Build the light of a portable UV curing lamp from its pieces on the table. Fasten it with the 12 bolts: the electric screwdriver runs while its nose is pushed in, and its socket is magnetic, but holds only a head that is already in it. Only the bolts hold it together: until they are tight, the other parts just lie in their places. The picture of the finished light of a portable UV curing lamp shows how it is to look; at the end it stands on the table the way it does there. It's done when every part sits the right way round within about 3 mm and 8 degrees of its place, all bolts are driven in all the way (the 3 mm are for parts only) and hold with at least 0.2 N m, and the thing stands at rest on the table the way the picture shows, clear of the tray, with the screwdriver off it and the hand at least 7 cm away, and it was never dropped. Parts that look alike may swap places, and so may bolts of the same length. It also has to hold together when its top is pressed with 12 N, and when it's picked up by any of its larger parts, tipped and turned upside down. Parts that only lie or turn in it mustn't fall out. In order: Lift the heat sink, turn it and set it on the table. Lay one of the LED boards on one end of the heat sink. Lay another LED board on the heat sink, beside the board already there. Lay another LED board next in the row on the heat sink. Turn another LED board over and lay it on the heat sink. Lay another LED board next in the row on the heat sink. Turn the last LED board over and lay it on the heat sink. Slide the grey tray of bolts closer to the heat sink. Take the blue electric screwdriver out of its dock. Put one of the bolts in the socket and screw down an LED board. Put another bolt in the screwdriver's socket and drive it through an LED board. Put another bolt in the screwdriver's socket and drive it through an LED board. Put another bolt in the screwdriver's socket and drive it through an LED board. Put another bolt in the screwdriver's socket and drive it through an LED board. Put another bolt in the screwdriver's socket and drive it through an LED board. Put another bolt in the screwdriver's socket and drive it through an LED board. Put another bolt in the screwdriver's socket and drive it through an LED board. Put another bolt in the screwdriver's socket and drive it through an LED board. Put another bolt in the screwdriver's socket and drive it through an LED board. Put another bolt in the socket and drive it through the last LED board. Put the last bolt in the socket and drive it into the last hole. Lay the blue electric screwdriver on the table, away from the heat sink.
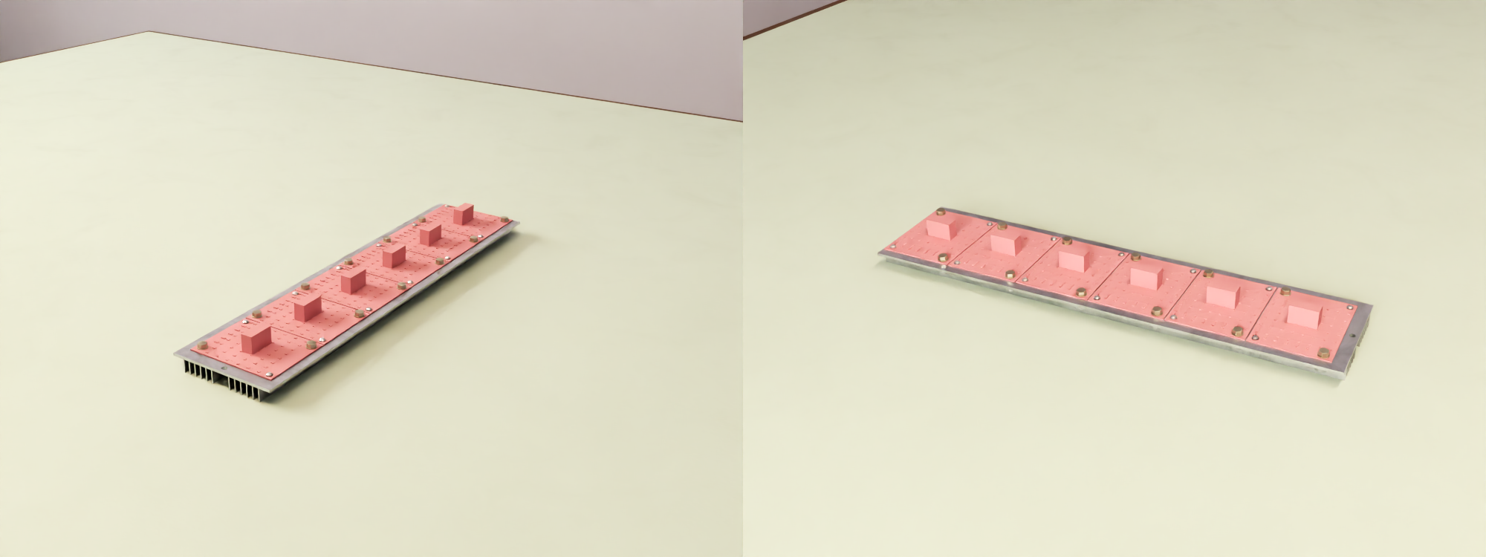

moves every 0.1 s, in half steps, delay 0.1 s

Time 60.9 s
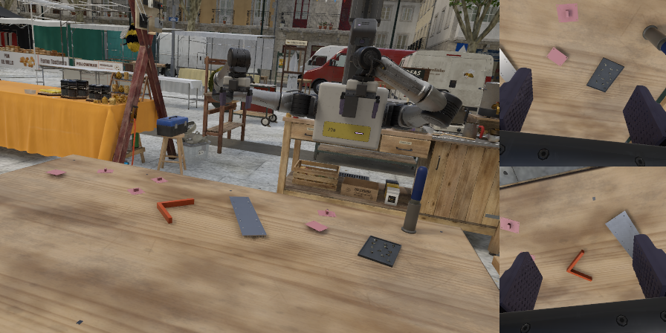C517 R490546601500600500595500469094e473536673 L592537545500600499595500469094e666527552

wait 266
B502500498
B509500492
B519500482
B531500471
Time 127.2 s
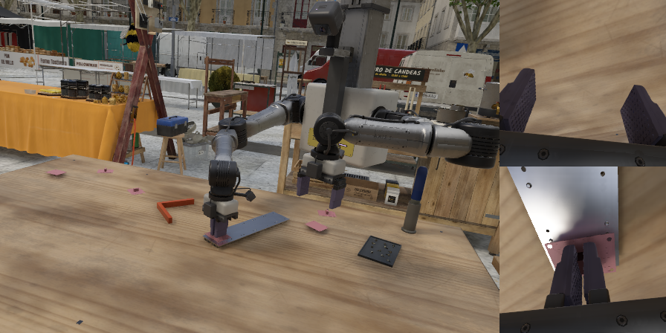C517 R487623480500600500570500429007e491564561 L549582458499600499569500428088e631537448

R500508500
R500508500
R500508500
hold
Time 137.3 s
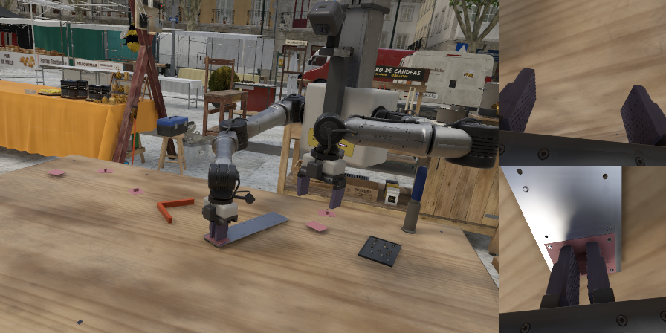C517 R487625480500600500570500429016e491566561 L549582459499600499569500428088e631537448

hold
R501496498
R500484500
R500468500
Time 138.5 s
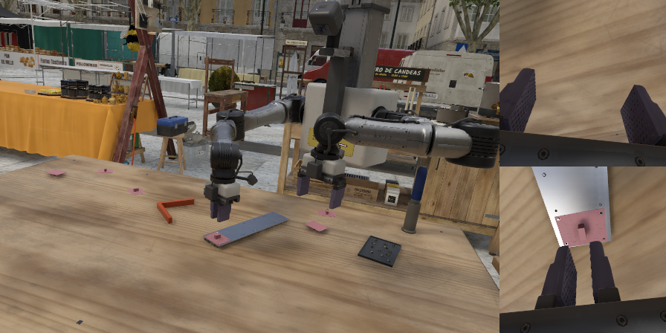C517 R488610480500600500570500429018e488558562 L549582459499600499569500428088e631537448

hold
hold
R500500500
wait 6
R500494500 L500494500
R500482500e500482500 L500482500e500482500
R500464500e500464500 L500464500e500462500
R498450499e500450500 L498450499e500448500
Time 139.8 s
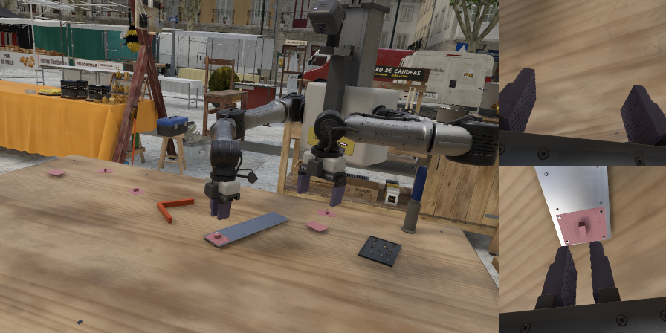C517 R488608480500600500570500429018e488556562 L549580459499600499569500428088e631536448

R500446500e500444500 L500444500e500444500
R500444500e500444500 L500444500e500444500
R500452500e502450501 L500452500e500450500
R500464500 L500464500
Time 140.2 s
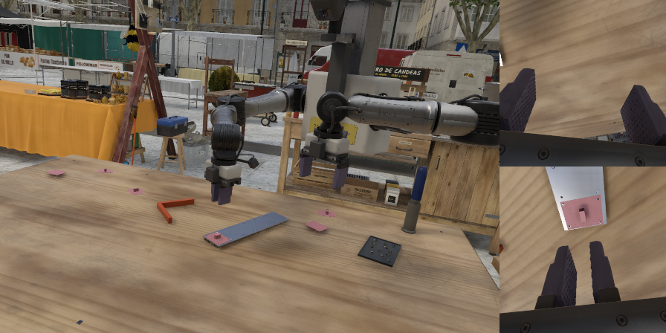C517 R487596480500600500570500429018e488545562 L549568459499600499569500428088e631524448

R500482500 L500480500e501480498
hold
hold
hold
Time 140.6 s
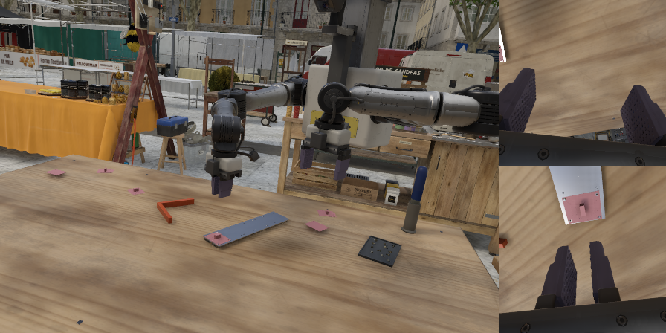C517 R487593480500600500570500429018e488539562 L549565459499600499569500428088e631519448

hold
R500498500
L500500500
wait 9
R504500502500502500540
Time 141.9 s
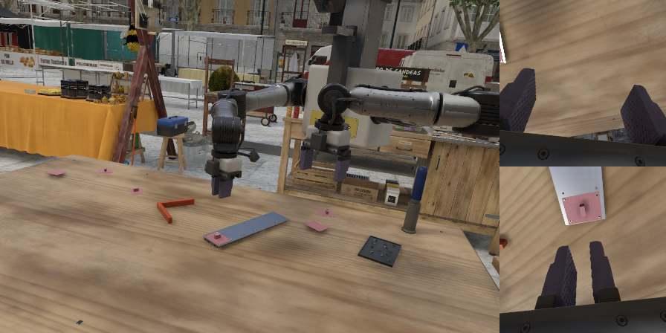C517 R487593480500600500570500429018e488540562 L549565459499600499569500428088e631519448

R513502509498510499540
R527504518497520501540
R547506531496536500540
R568506542494548499540
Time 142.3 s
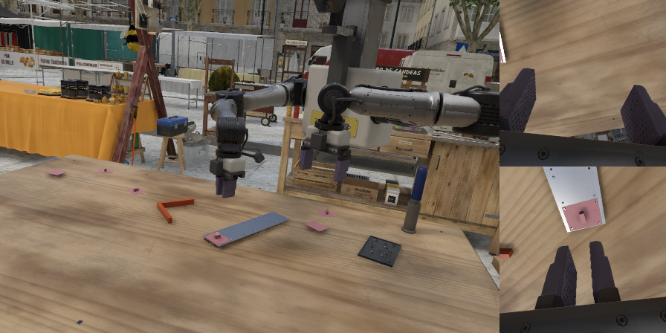C517 R491593483499600498563499422018e486540564 L549565459499600499569500428088e631519448

R580510551493558496540e472524542
R583514552493562496540
R588516553493564496540
R590516552494564495540
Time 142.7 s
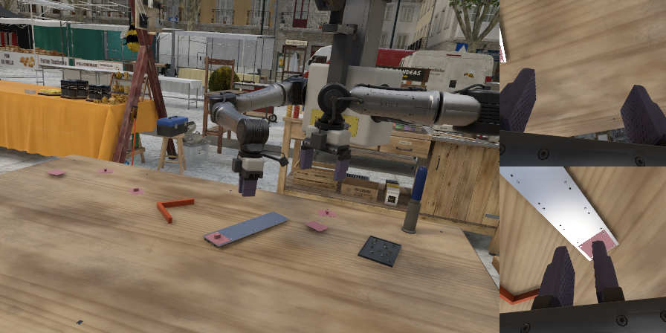C517 R508596493499600493526494404026e480544572 L549565459499600499569500428088e631519448

R592514553492564494540
R589516553492564494536
R589514555493564492500
R586512556493564492500
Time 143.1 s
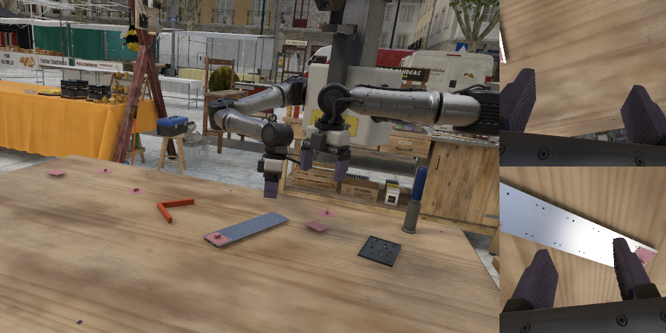C517 R526599504499599488480488403062e479550576 L549565459499600499569500428088e631519448

R584512555491564491500
R585514553492564489500
R587514554493564487500
R589512553493564487500
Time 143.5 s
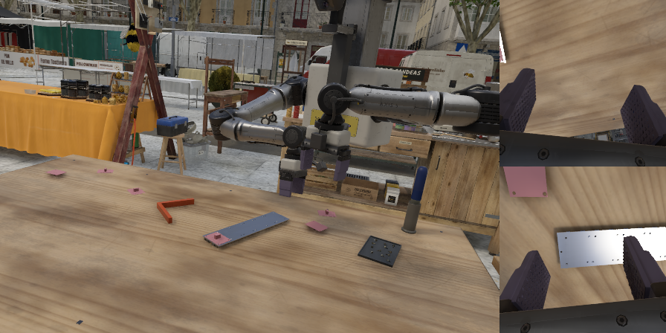C517 R544601516499598482438486422076e481560577 L549565459499600499569500428088e631519448

R589510553492564489500
R587510554493564487500
R587512554491562486500e543540477
R585514553492560485500e537512463
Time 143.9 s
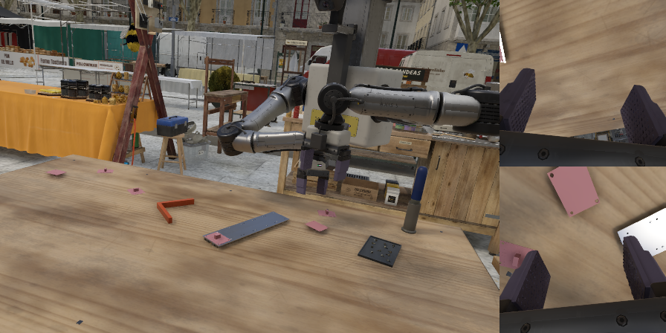C517 R562604528499597477409490459076e490573576 L549565459499600499569500428088e631519448

R580512551492558485500e538498457
R572508544494554486500e541498460
R555508533497540489500e535494467
R535506523499526493500e522490475
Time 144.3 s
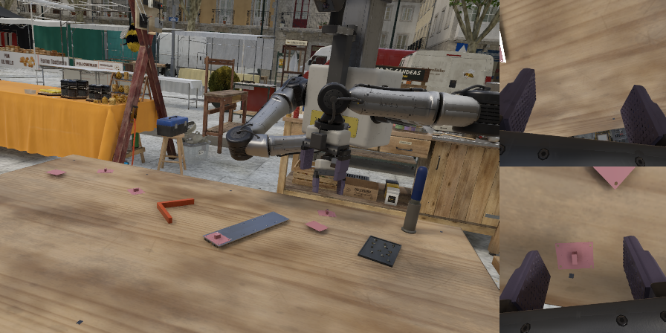C517 R578606538499596472400498497076e499574568 L549565459499600499569500428088e631519448

R514504512499512497500
hold
R500500500
hold
hold
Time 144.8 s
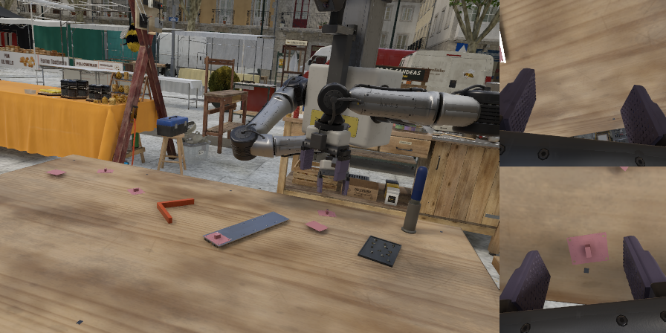C517 R581606540498596472400500505076e502573565 L549565459499600499569500428088e631519448

hold
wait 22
R498508504503500499460
R500518509510500498460
R500538518522502498460
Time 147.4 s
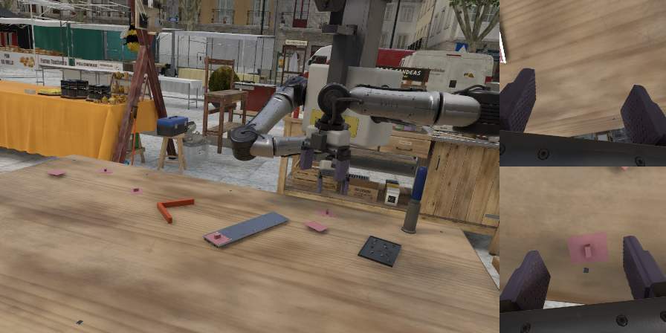C517 R581608541499596474400500505076e502573565 L549565459499600499569500428088e631519448

R502558526533502497500
R502566526536502496500
R501560521526502498460
R501550512514502498500
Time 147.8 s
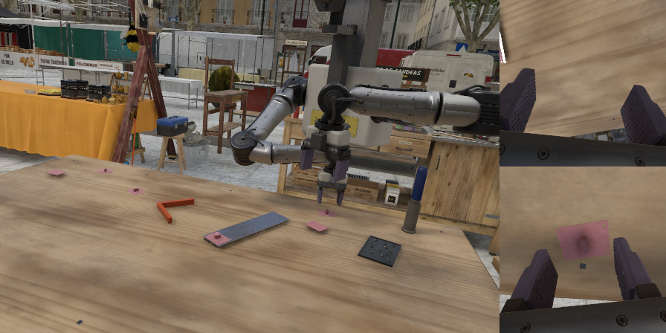C517 R581619545500600495400501507055e502579569 L549565459499600499569500428088e631519448

R500542504507500499500
R502530501
R499520502
R499510502497500501472
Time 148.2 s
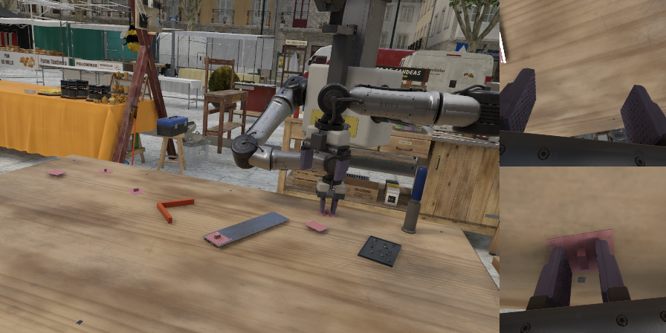C517 R581627546501600500400501507028e503583571 L549565459499600499569500428088e631519448

hold
R500500500500500500500
R501500498
hold
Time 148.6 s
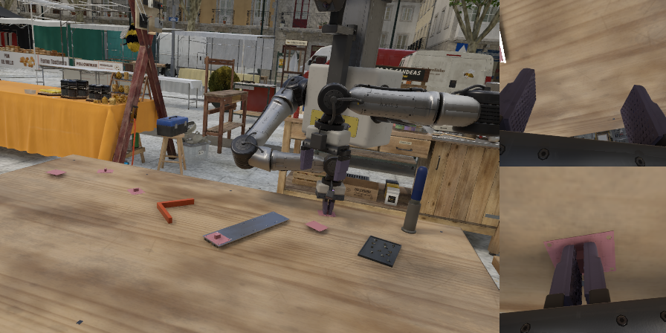C517 R581628547501600499400501507007e503583572 L549565459499600499569500428088e631519448

hold
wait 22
R500496500
R500484500500502500500
R500466500500506500500
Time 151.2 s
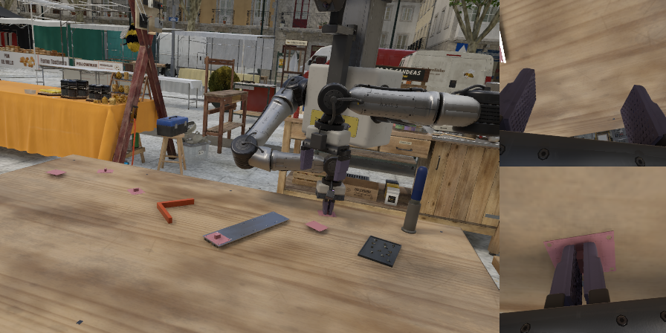C517 R581628547500600499400501507007e503583572 L549565459499600499569500428088e631519448

R498446499500510500500
R487438491500514500500
R459444474500520500500
R432462458500522500500
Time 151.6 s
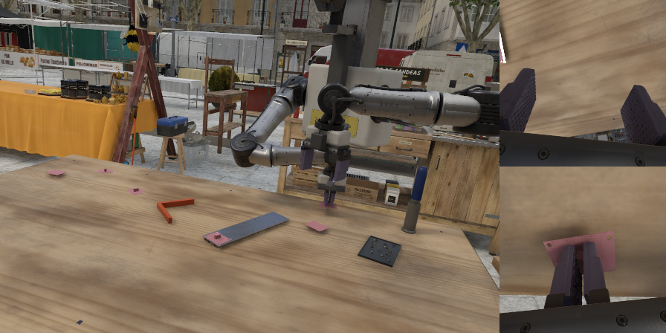C517 R580618546501600499401501513007e502580570 L549565459499600499569500428088e631519448

R411482445500522500500
R407496440500520500500
R407500436500520500500
R407498436500520500500
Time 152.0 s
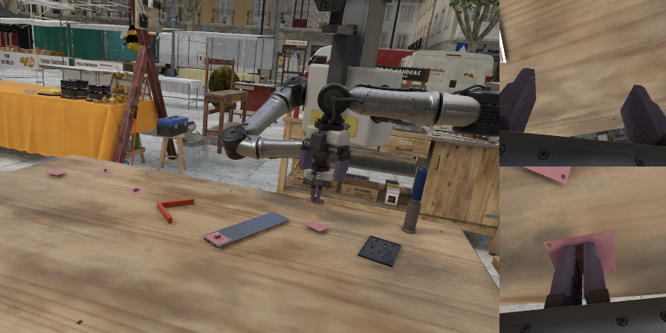C517 R564613535501600499404501529007e493575575 L549565459499600499569500428088e631519448

R406496438500520500500
R405496439499520502500
R407498440499520502500
R408500438499520502500
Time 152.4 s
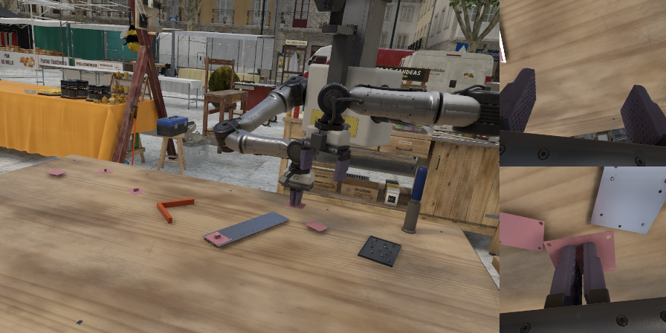C517 R545612522501600500409501542007e486570579 L549565459499600499569500428088e631519448

R406500438500520500500
R404500437500520500500
R408500438497520501500
R413500439497520501500
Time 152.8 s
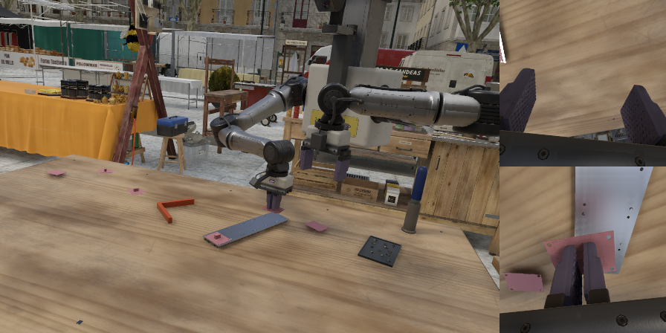C517 R525612509501600500416501555007e483566579 L549565459499600499569500428088e631519448

R411498438499520502500
R409500437500520500500
R411504438500520500500
R425518450499516502500
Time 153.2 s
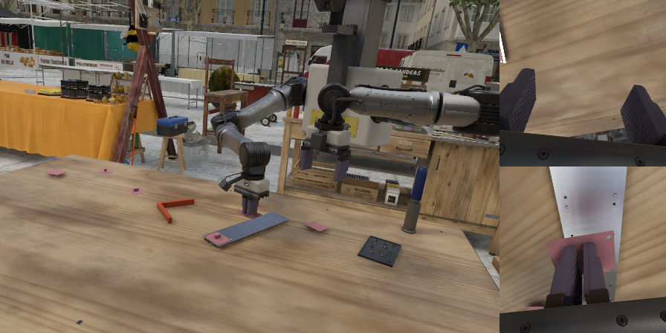C517 R506612496501600500425501566007e484562575 L549565459499600499569500428088e631519448

R457536471
R486546488499502502500
R501540498
R504524500
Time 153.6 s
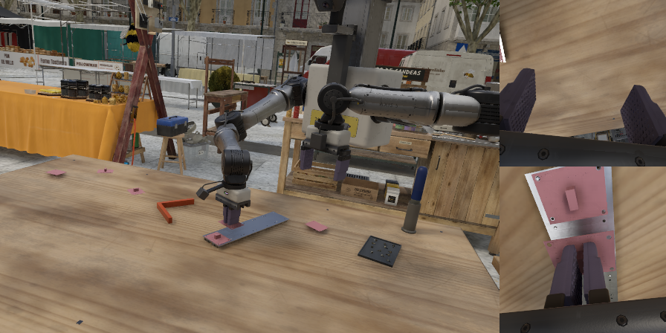C517 R495618489500600500430501572007e489562570 L549565459499600499569500428088e631519448

R502510501
hold
hold
hold
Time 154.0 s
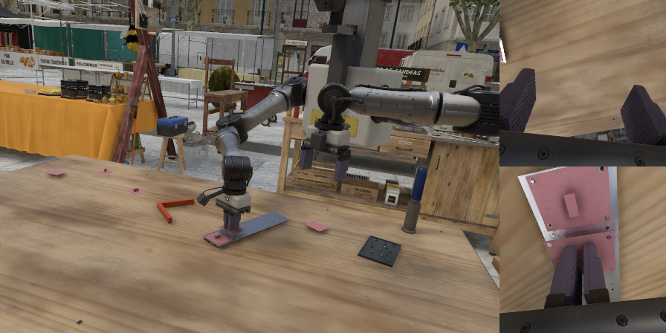C517 R496621489500600499430501572007e489563570 L549565459499600499569500428088e631519448

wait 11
R500504500
R497508501
R499512502
R499512502
R500512500
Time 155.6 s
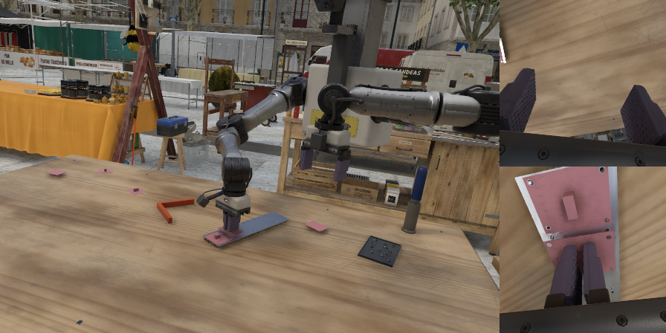C517 R496623489500600499430501572007e490564570 L549565459499600499569500428088e631519448

R500510500
R500508500
R500506500
R500504500
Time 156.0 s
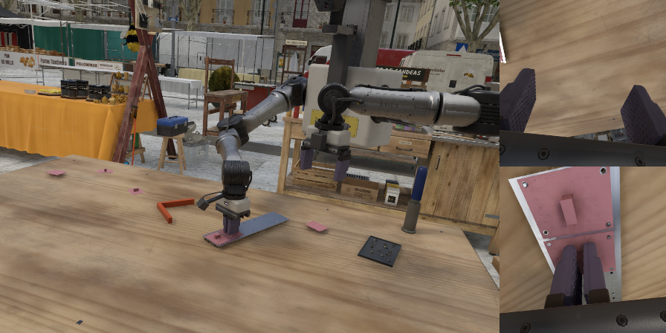C517 R496625489500600499430501572007e490565570 L549565459499600499569500428088e631519448

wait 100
R500502500500500500515
R500502500500500500511
hold
hold
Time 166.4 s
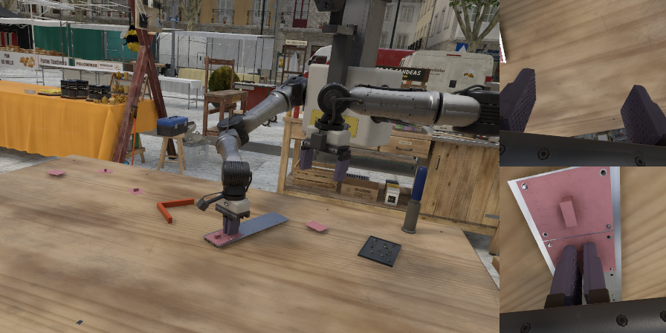C517 R496625489500600499430500572007e490565570 L549565459499600499569500428088e631519448

hold
hold
R500496500
R500488500500496500500
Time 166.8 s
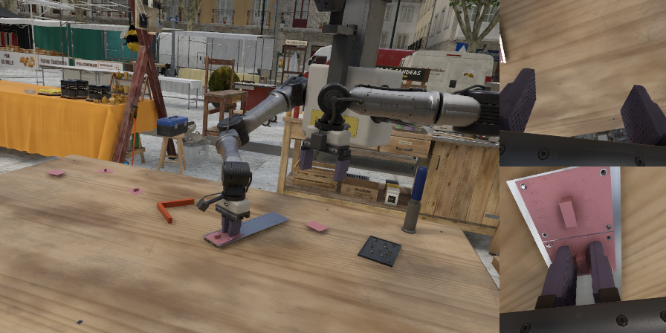C517 R496626489500600499430500572018e491565569 L549565459499600499569500428088e631519448

R501474498500492500500
R498456499500486500500
R491444504500478500540
R475444521500470500540
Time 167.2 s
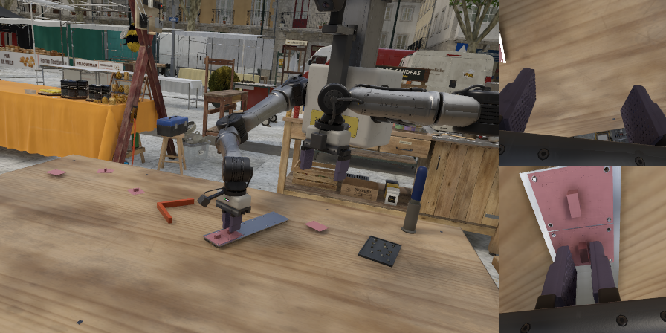C517 R496620489500600499426500568018e489563570 L549565459499600499569500428088e631519448

R457456539501464498540
R436474554501464498540
R422486563500464500540
R417494565500464500540
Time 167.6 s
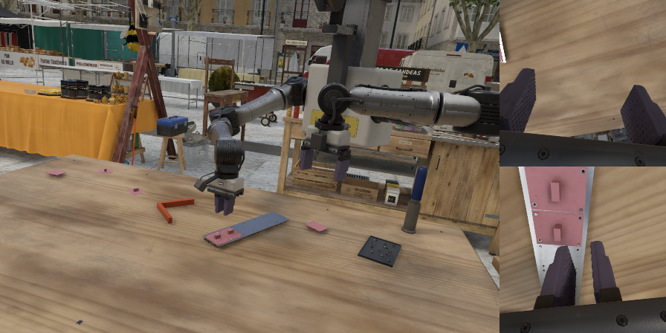C517 R487611496500600499412501548024e480557577 L549565459499600499569500428088e631519448

R418498563500464500540
R418500561500464500534
R420500562500464500500
R418500566502464501500
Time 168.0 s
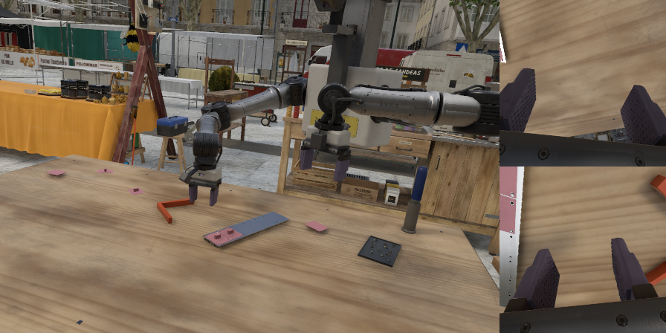C517 R470610509500600499403501524060e472555590 L549565459499600499569500428088e631519448

R419500568502464501500
R416500567500464500500
R413500567500464500500
R412498569500464500500
